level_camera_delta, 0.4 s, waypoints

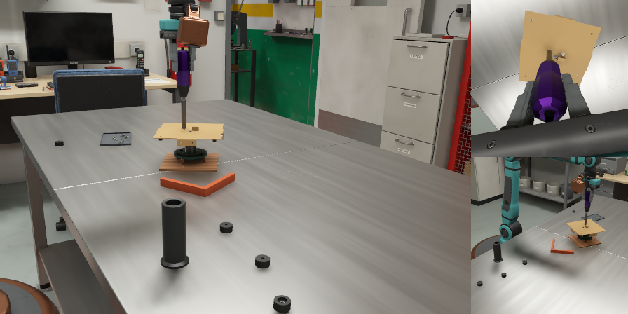R -136 134 1248, 0 100 0, 91 0 41, 34. Base. Camera 398, 1 29 96, 100 -2 0

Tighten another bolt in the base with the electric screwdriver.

R500505500500500500490 B500500500
